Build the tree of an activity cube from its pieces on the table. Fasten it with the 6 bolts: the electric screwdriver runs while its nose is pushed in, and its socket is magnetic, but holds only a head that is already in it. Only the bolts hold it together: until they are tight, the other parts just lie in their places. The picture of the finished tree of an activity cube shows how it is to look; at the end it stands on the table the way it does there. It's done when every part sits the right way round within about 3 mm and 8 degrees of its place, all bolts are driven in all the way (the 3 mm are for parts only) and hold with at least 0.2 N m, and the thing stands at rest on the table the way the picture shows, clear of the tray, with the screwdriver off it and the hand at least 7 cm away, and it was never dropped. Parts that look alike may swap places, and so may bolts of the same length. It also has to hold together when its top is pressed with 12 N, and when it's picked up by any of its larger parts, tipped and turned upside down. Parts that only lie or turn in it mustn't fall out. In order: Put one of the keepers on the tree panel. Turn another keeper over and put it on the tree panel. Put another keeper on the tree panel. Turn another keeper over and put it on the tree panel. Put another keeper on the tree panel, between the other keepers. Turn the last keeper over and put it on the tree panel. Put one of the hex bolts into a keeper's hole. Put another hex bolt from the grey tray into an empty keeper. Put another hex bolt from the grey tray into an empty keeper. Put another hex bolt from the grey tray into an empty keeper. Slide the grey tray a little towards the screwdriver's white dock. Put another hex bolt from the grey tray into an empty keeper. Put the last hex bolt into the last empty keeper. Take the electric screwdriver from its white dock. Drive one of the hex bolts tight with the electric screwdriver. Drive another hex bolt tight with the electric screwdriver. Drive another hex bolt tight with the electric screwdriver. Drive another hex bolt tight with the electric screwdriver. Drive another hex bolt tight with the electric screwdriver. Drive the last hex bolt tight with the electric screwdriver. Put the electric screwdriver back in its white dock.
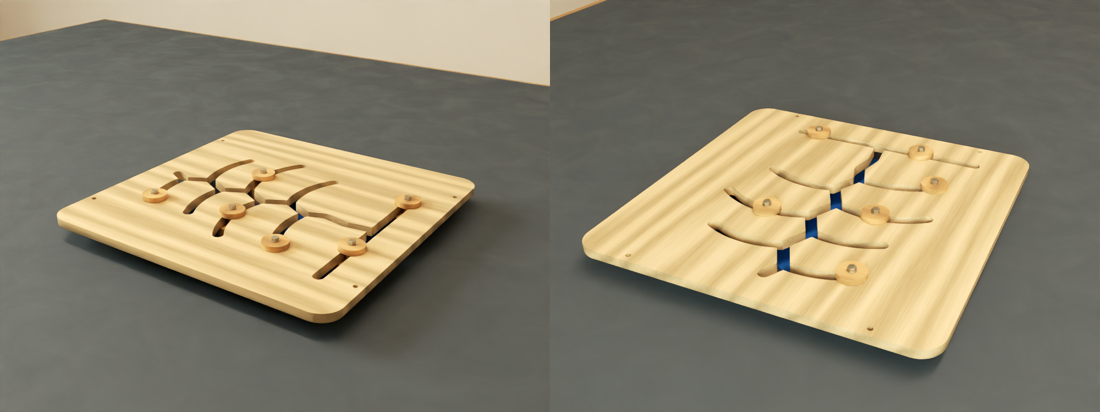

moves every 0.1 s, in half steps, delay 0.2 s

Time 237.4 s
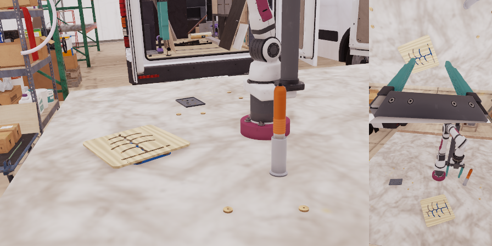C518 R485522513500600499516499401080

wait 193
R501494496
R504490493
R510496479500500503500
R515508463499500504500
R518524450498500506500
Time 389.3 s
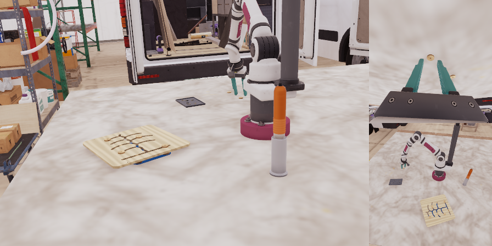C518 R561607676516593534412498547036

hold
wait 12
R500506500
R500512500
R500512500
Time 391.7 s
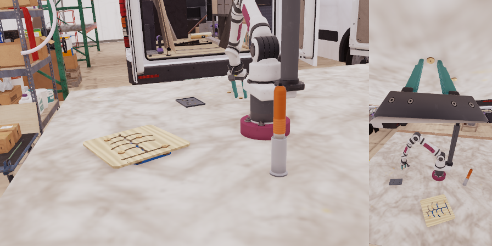C518 R562610676517593534412499547036

hold
R500500500500500500495
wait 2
R500500500500500500495
hold
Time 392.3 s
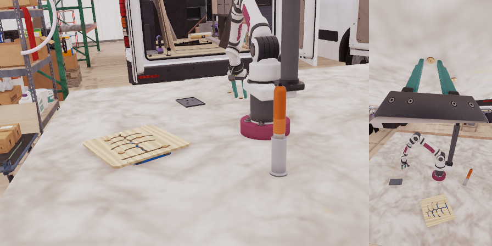C518 R562610676517593534412498547031

R500500500500500500495
hold
R500500500500500500495
hold
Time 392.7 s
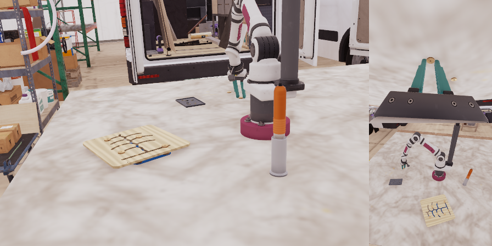C518 R562610676517593534412499547021

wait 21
R500498500
R497492497
R494486492
R486480480
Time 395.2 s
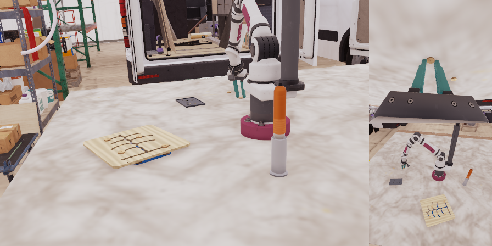C518 R561609676517593534412498547021

R475476468
R463476453
R455478441
R446480428
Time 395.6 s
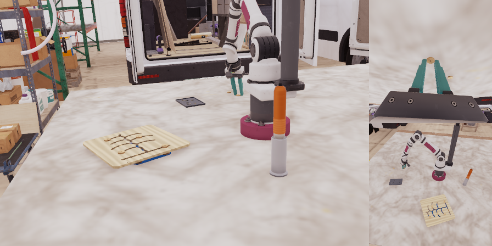C518 R556604670517592535412498547021

R439482417
R437484413
R437488416
R436492417
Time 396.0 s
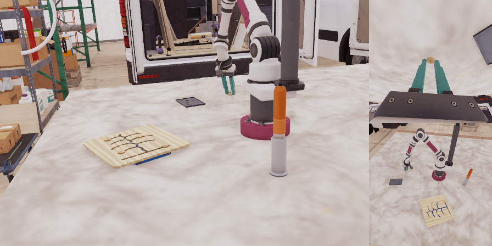C518 R544599653517592535412498547021

R435492416
R435492416
R435492416
R435494416
